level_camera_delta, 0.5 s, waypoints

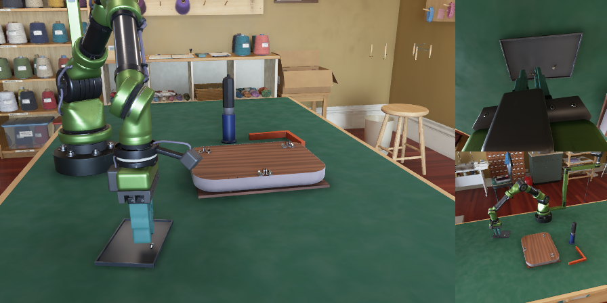R -144 340 609, 0 100 0, -2 0 100, 18. Camera 375, 0 32 95, 100 1 0

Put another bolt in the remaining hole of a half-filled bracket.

R500507500500501500500
